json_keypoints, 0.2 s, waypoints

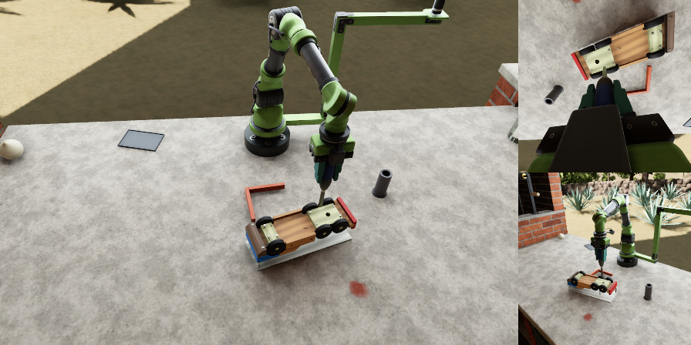R 413 111 1000, 1 0 -100, 12 -99 0, 33. Camera 1060 -115 1685, -70 6 -71, 7 100 1
{"arm": {"points": [411.8, 110.1, 1120.2, 410.0, 136.7, 1000.3, 416.4, 84.5, 1000.1]}}

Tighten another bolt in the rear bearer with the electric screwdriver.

{"arm": {"points": [419.4, 86.7, 1117.4, 417.2, 107.9, 997.4, 423.3, 65.8, 997.4]}}
